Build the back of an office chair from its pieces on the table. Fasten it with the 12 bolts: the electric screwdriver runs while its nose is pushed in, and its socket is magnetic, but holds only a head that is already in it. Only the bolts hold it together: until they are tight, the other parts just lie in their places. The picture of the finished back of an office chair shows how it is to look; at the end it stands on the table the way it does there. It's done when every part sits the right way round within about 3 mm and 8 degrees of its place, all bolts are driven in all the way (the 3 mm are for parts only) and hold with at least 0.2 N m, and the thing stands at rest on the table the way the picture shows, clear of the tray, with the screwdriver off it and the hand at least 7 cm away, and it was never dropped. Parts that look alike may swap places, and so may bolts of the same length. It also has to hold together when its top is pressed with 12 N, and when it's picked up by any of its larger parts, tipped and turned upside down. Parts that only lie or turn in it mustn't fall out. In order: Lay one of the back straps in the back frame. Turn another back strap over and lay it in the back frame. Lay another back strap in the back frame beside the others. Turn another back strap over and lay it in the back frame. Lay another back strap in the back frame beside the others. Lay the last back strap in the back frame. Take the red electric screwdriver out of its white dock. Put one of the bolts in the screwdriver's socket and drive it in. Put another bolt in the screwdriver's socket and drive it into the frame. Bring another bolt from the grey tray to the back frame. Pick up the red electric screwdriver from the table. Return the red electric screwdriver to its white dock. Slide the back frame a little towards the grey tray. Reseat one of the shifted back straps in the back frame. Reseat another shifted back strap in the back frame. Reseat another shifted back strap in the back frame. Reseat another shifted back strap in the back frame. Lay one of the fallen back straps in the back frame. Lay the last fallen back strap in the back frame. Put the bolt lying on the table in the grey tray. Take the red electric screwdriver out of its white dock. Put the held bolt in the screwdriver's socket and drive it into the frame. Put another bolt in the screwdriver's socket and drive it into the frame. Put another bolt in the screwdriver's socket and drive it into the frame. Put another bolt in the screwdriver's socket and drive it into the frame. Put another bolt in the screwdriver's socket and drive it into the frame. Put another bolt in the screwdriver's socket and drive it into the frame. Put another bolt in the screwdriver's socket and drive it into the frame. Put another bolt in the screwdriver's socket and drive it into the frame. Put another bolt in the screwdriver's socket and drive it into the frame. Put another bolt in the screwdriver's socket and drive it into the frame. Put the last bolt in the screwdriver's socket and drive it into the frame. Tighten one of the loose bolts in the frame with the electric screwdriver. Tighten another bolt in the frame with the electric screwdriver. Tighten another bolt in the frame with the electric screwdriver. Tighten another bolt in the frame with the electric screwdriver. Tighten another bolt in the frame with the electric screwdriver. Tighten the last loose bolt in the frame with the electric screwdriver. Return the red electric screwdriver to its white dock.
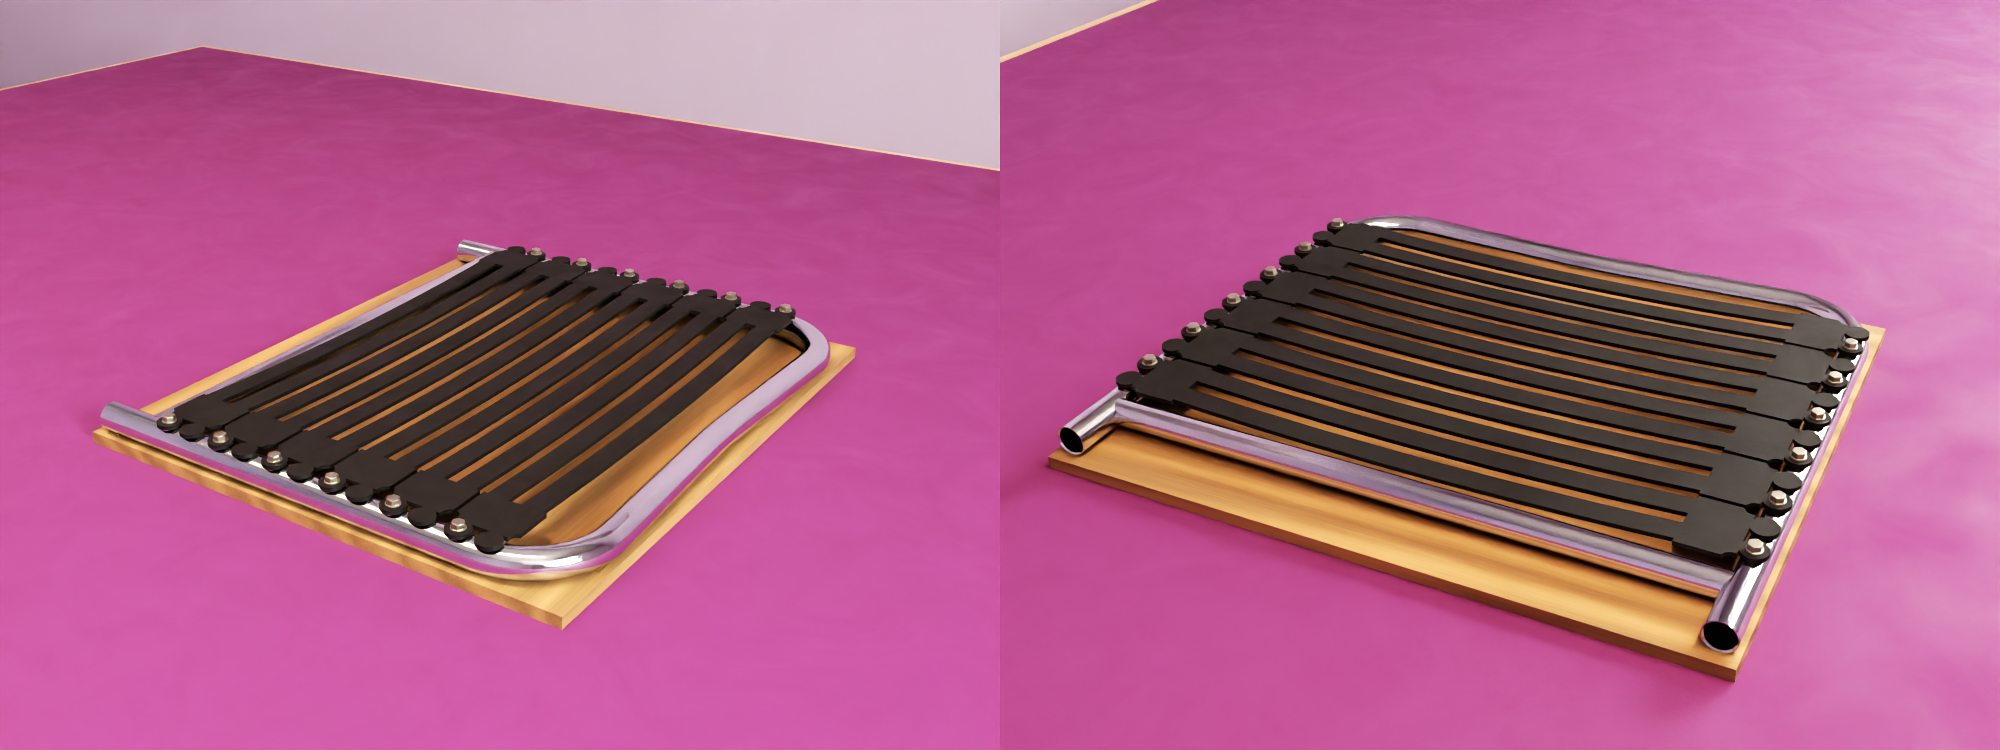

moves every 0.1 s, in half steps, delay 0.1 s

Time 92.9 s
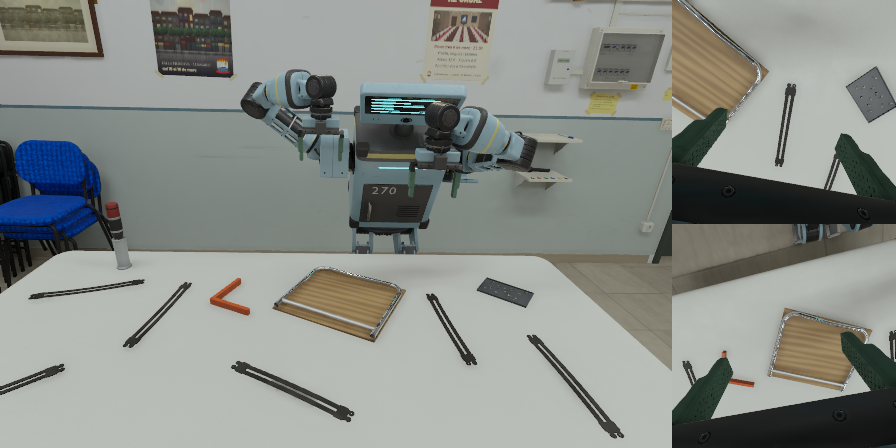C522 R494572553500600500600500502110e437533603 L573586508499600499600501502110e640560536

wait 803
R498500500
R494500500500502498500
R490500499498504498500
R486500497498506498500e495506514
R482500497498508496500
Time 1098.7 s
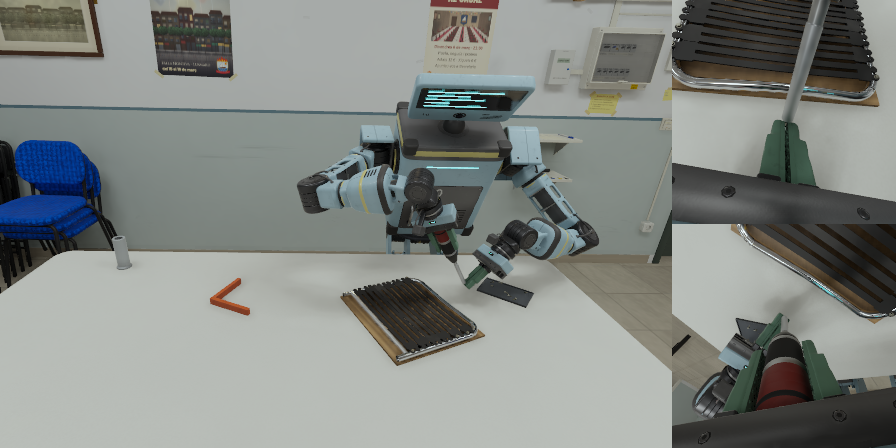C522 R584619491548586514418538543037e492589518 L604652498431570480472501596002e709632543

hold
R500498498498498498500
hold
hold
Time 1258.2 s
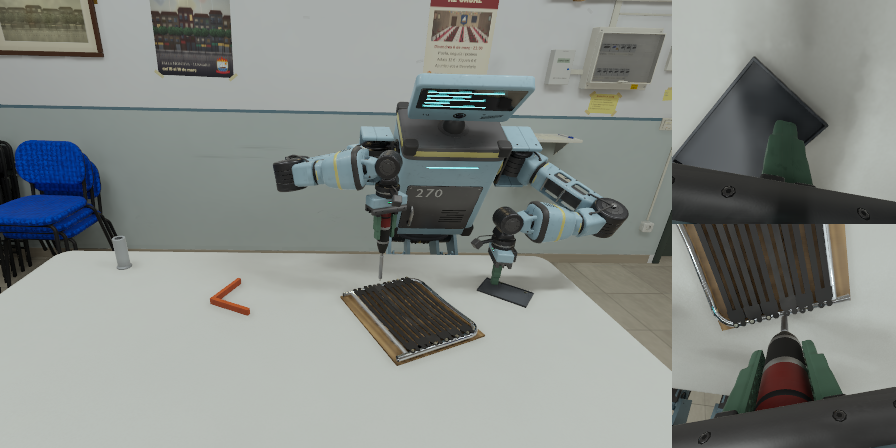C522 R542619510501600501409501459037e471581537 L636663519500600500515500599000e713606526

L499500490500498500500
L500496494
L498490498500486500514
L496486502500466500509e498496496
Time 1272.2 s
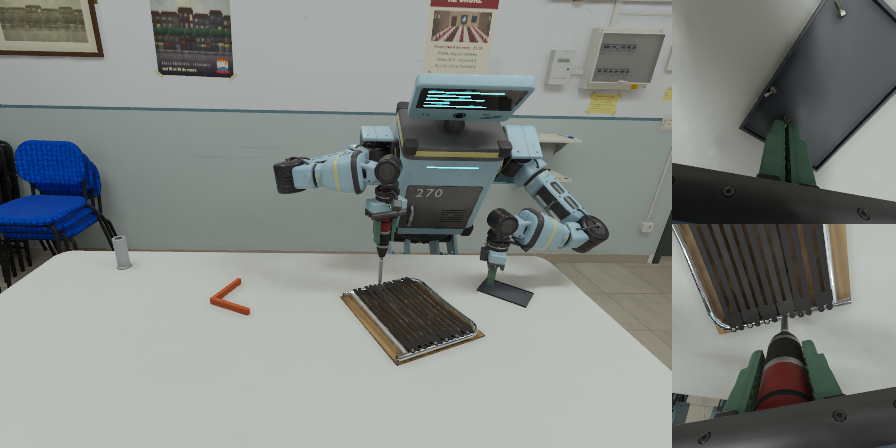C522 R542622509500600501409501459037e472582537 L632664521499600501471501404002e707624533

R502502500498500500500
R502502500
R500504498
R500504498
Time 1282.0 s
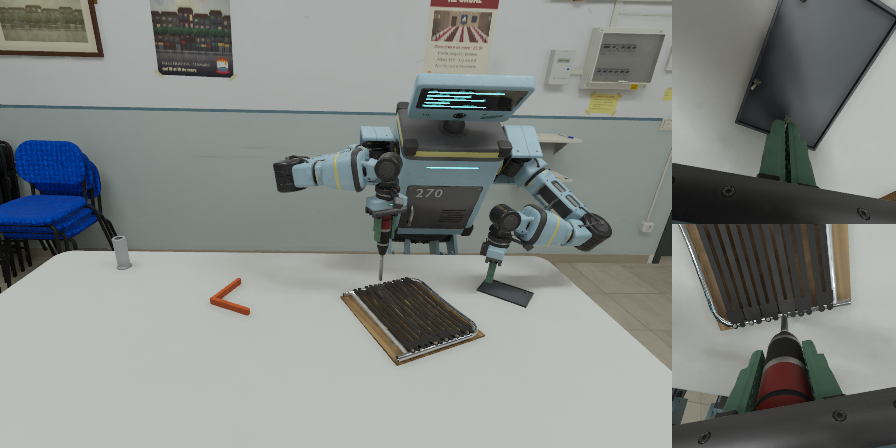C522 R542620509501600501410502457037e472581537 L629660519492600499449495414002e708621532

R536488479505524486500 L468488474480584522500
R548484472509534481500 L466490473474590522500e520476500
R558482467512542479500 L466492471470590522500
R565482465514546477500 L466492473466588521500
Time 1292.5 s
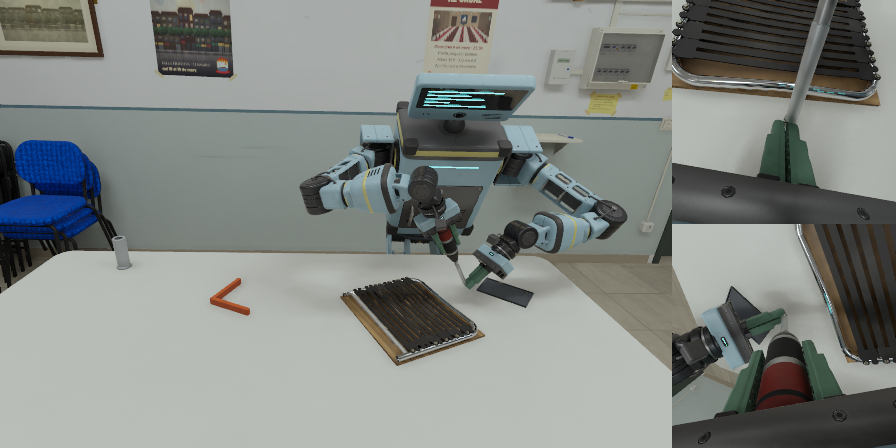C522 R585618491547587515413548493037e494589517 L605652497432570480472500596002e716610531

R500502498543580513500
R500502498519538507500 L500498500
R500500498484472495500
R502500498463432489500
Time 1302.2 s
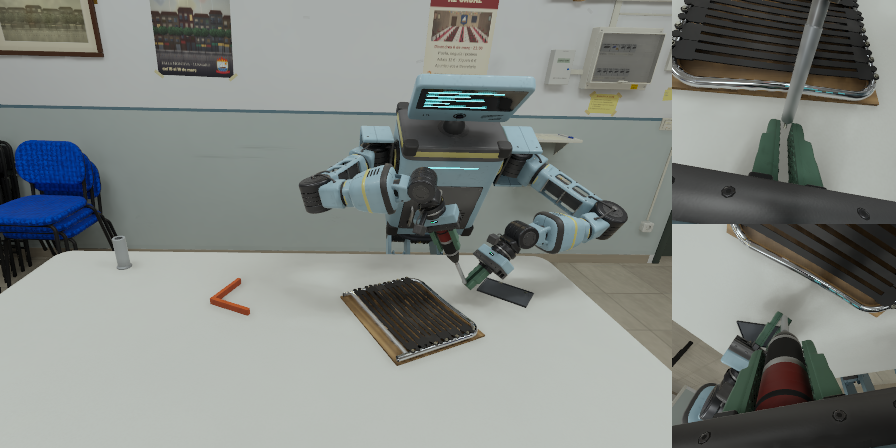C522 R585618491547587515419536546037e493589517 L605652497431570481473500596010e716610530

R498496498
R496492498 L502502500
R491488493498498502500 L510504501500498498500
R484484481494492504500 L520504504502498494500
R479484464489484507500e507476491 L535504511505500486490e516476503
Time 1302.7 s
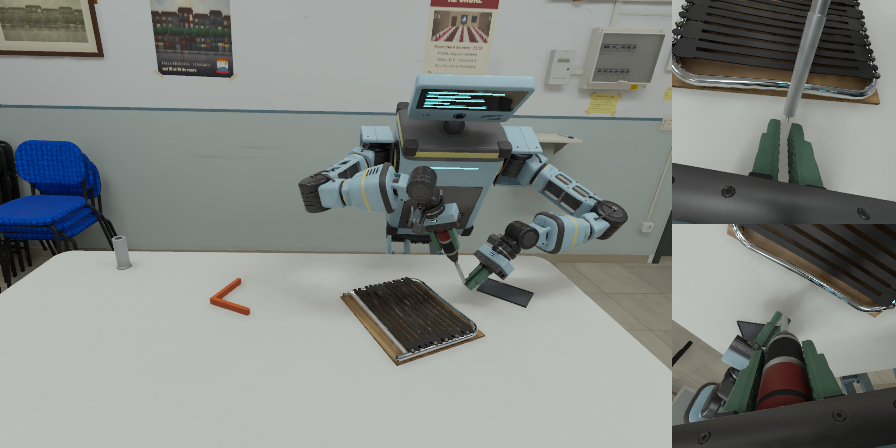C522 R584617490546587515418535546037e493588517 L606653497432571480472500596010e717610531

R473488444485478511500 L555506516508498477500
R468494426481470516500 L576506516510496471500
R465500413479462518500 L592506521513496465500
R462500407478458520500 L602504522515496461500e531454514
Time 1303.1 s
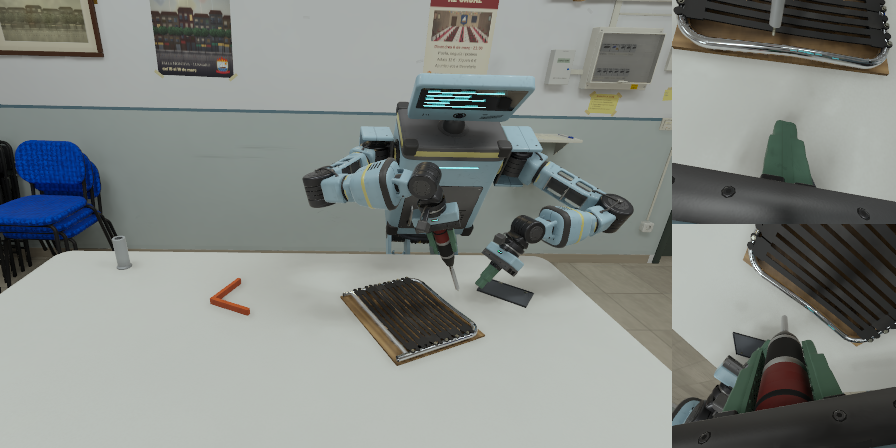C522 R578615478537592512409532527037e497583514 L617654501444581483470499595000e722604533

R462502405480458522500 L604504522515496459500
R460502405482458522500 L604504522513496459500
R458506405484456523500 L606508524513496457500
R459508415486458521500 L600510522513496461500
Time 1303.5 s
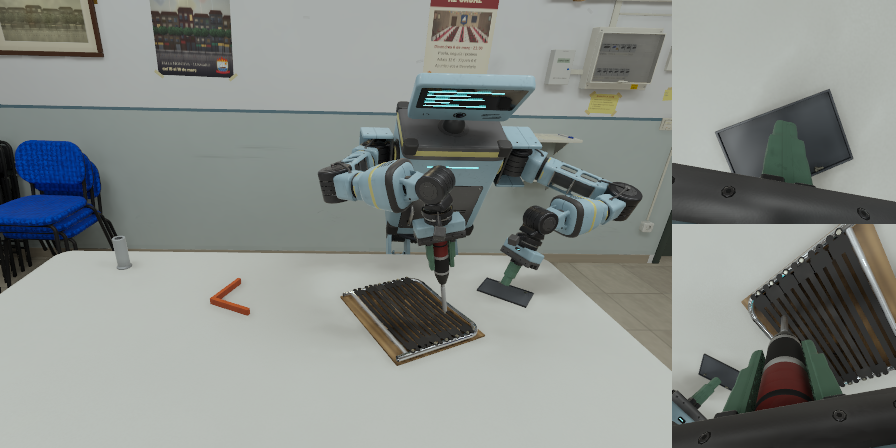C522 R570616457519598507402519492037e508578508 L640655506471595491467499594000e728596537

R464510427487462519500 L586512517511496465500e513480511
R473508444491472517500 L565510513508496473500
R485506461495482510500 L545506510505498482500
R492506479496488506500 L527504508503500488500
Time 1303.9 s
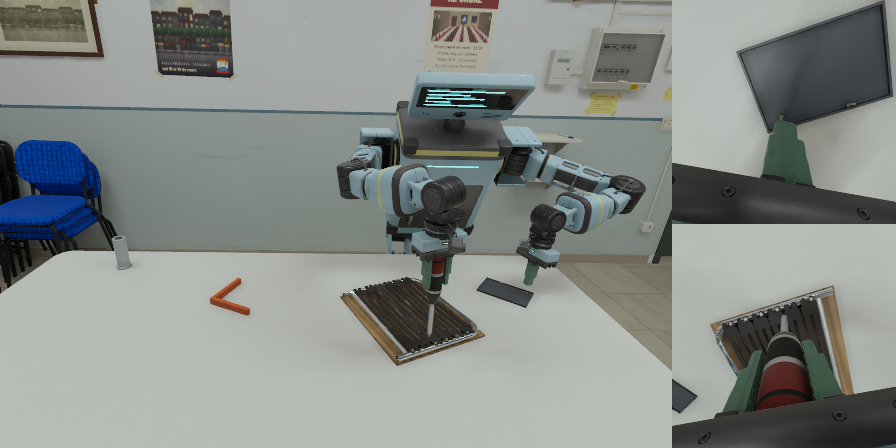C522 R563618441503600502407504464037e520573505 L658657510496600498464500593000e732591540

R497500492
R498498498
hold
hold
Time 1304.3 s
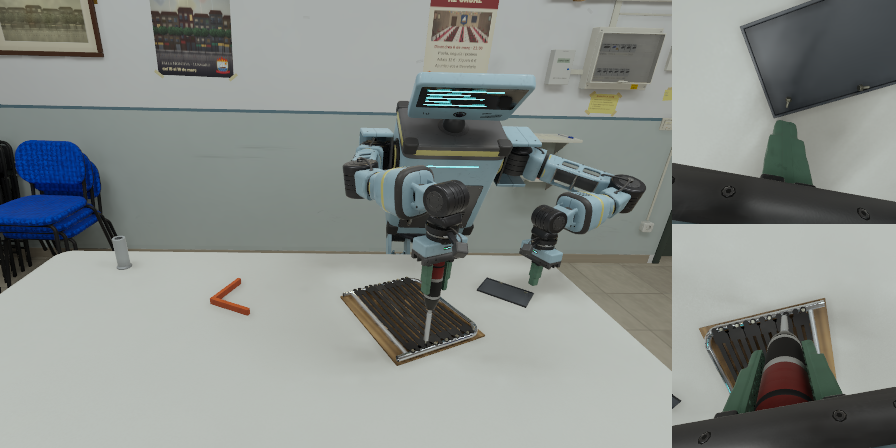C522 R562619438500600500409501459037e523573504 L662657511501600500464501593000e732591540

hold
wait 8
L500502500500500500514
L494508496500498500513
L485514493
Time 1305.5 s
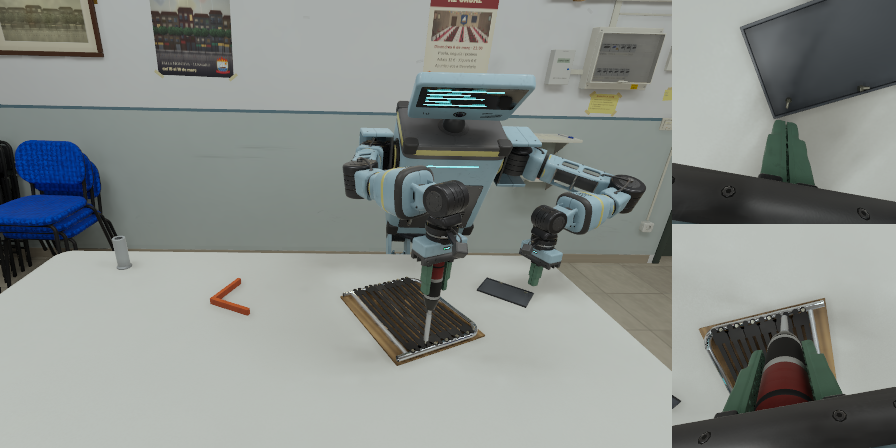C522 R562619438500600500409501459037e523573504 L662658510501600500463501593007e732591540

L479518490
L477520488500498502500
L477520492
L482516495
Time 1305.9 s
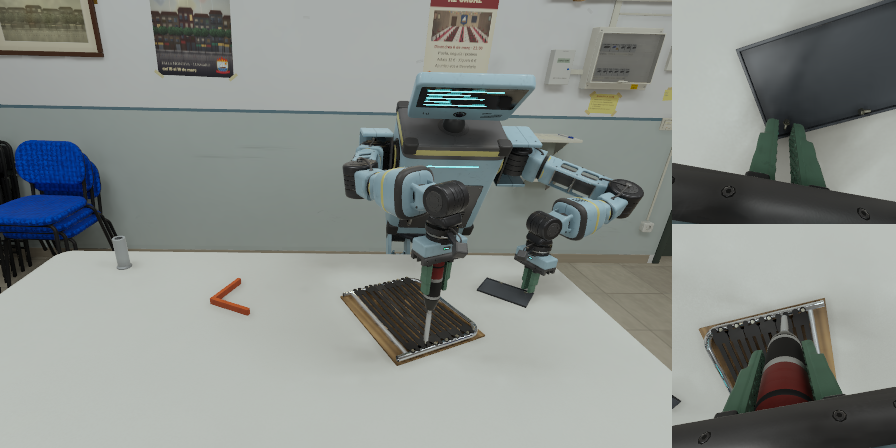C522 R562619438500600500409501459037e523573504 L657662508501600500462500592013e728594536

L492512497
L498510498
hold
L500502502
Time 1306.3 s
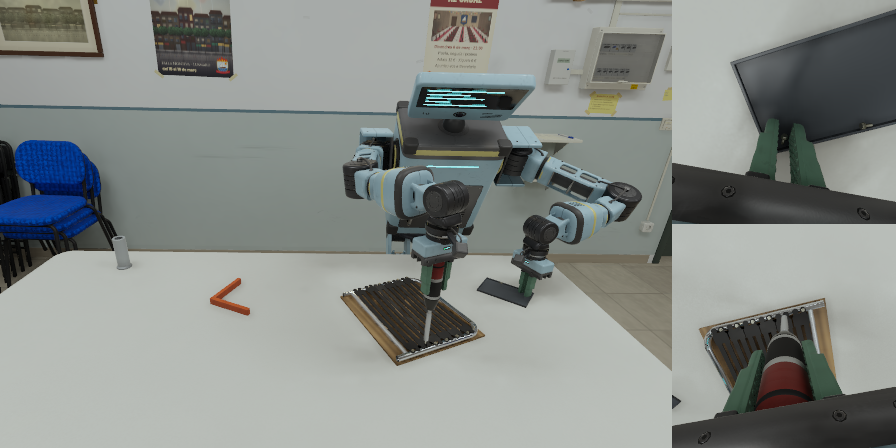C522 R562619438500600500409501459037e523573504 L655664507501600500462500593013e726596535

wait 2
L500502502502500500497
hold
L500500502500500500497
hold
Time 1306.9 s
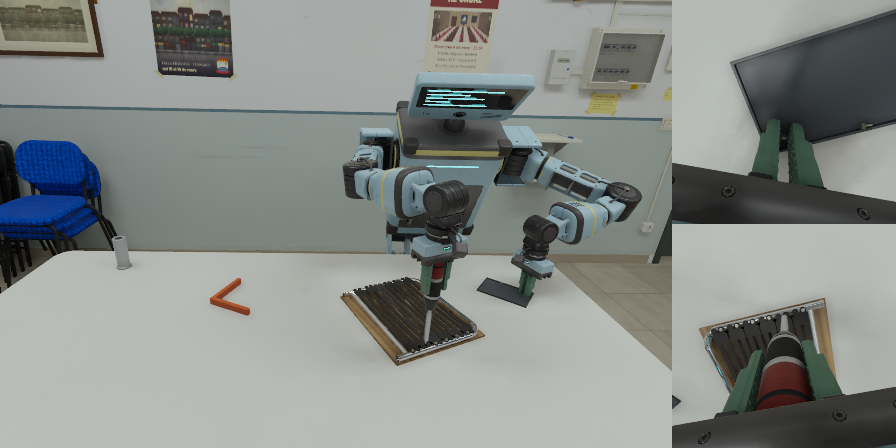C522 R562619438500600500409501459037e523573504 L655664507501600501462500593010e726596534

hold
hold
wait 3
Le500514504
hold
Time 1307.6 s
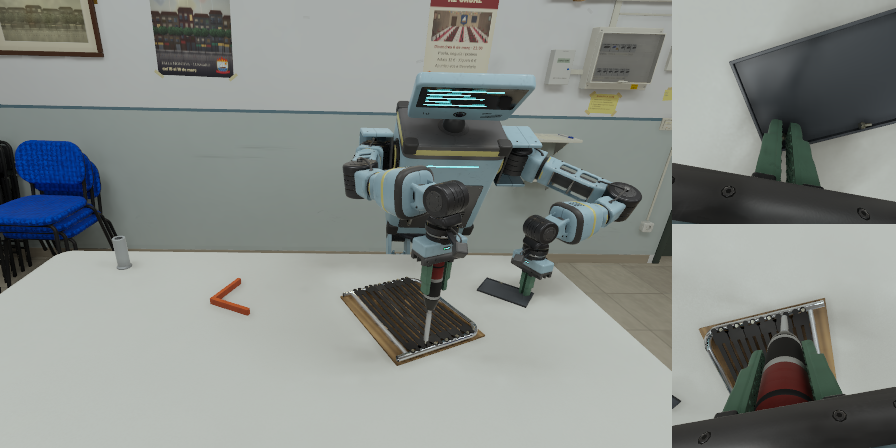C522 R562619438500600500409501459037e523573504 L655664508501600500462500593006e726596535

L500500500
L498496498
L494492498
L486490495
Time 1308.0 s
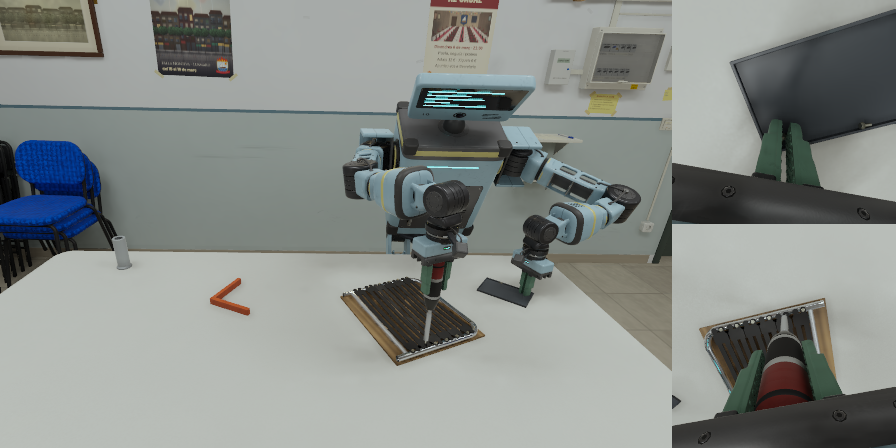C522 R562619438500600500409501459037e523573504 L655664507501600500462500593006e726598535

L479492490
L477500488
L477506492
L486510495
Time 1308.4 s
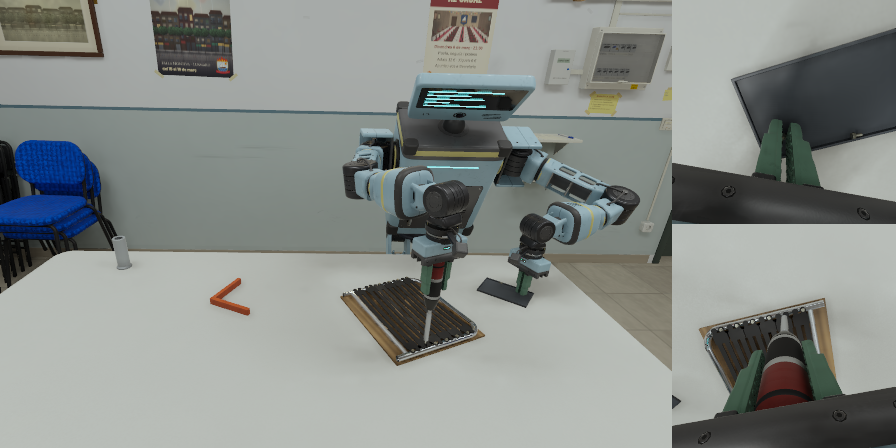C522 R562619438500600500409501459037e523574504 L651663506501600500462500593006e723598532

L496510498
hold
L500502502
hold
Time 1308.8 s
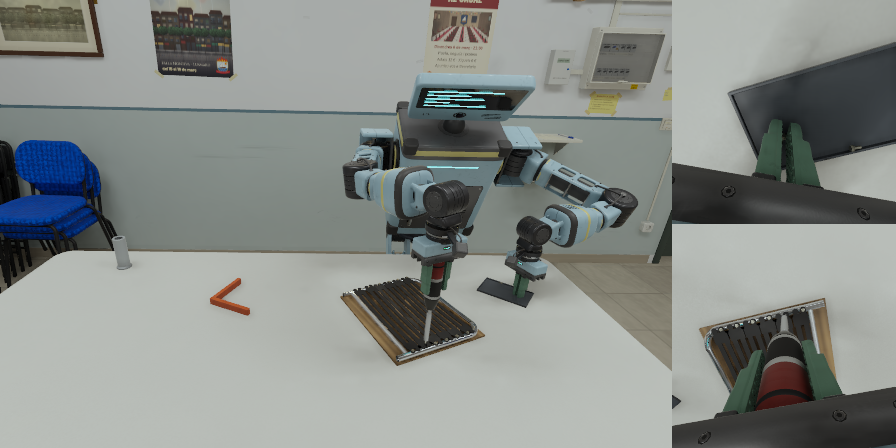C522 R562619438500600500409501459037e523574504 L649664505501600500462500593006e721600530

hold
hold
L500502502500500500505
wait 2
L500502500
L500500500
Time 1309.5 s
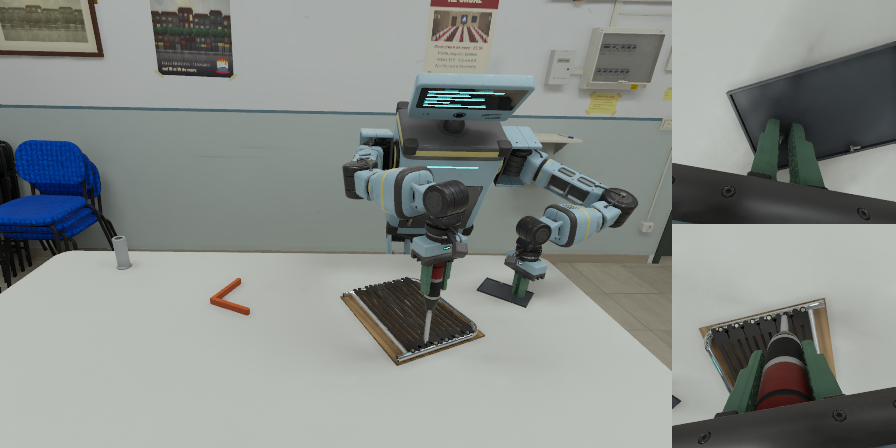C522 R561619438501600500409501459037e523574504 L649664505501600500462500593011e721600530

L504496500
L508488501
L519478507500500500503
L531472510
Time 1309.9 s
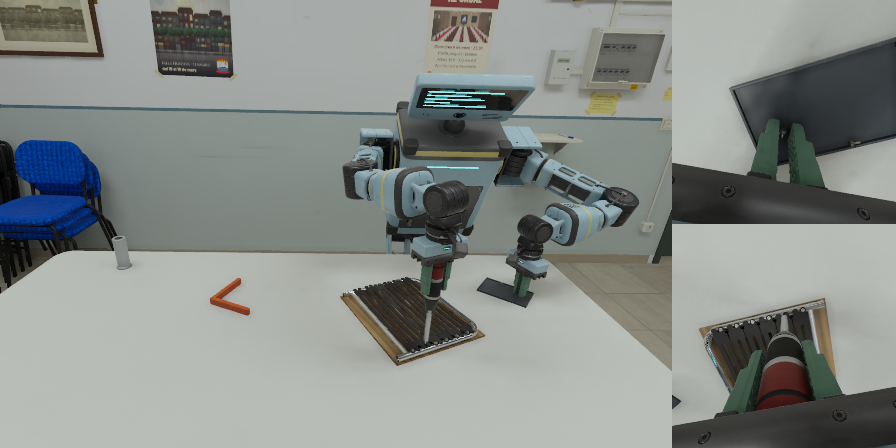C522 R562619438501600500409501459037e523574504 L650662505501600500462500593011e722599531

L531476512500500500494
L525484512
L515492507
hold
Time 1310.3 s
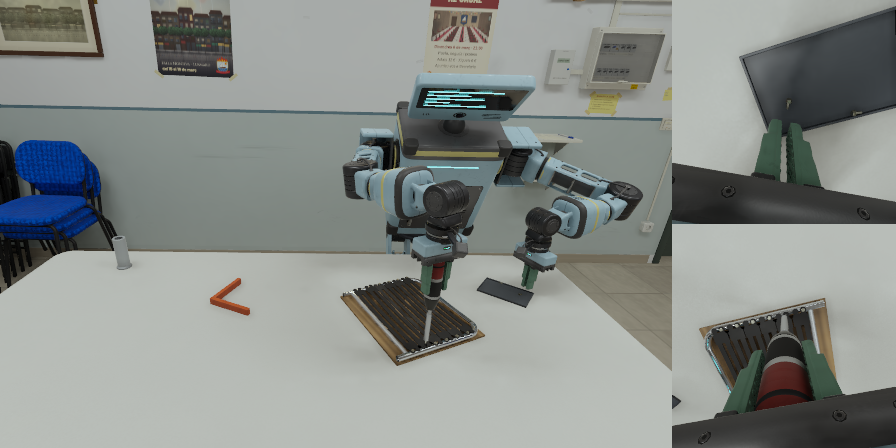C522 R562619438501600500409501459037e523574504 L656658508501600500462500593007e727596536

hold
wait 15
L500502500500498500500
L496506500500496500500
L492512499500494500500
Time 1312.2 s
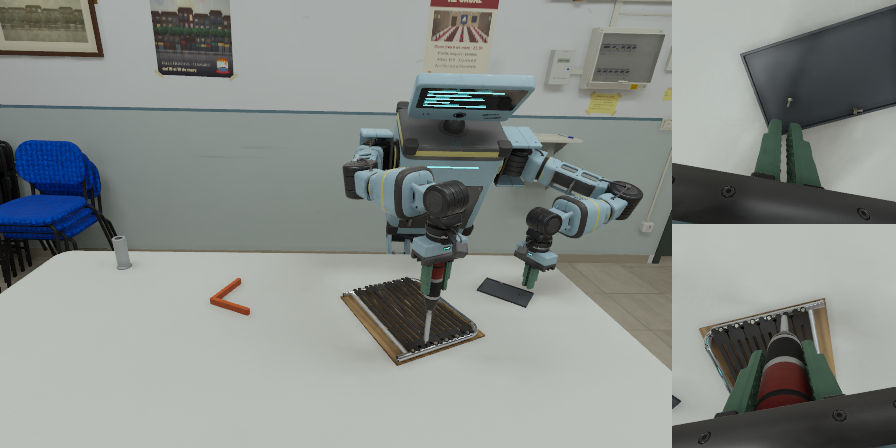C522 R562619438500600500409501459037e523574504 L657658508501600500461500592007e728595536

L490518497500492500500
L488522499500490502500
L490520501500492502500
L494516498500494500500
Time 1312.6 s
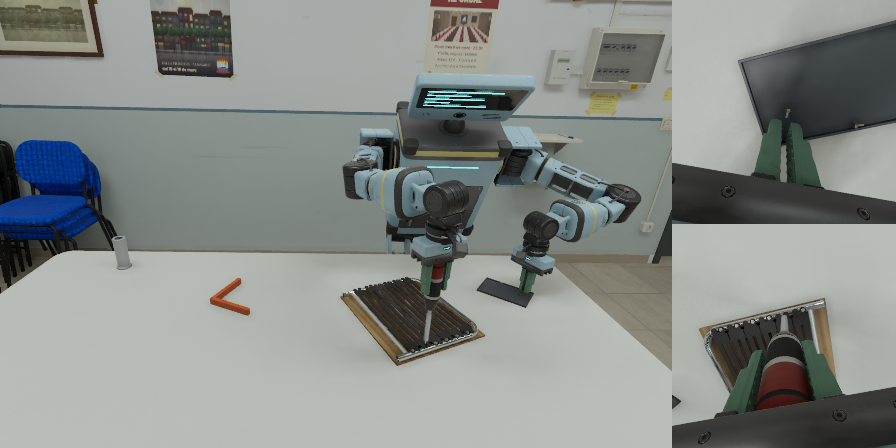C522 R562619438500600500409501459037e523574504 L654662507500600501456500590007e726598535

L498510498
L498506500
hold
hold
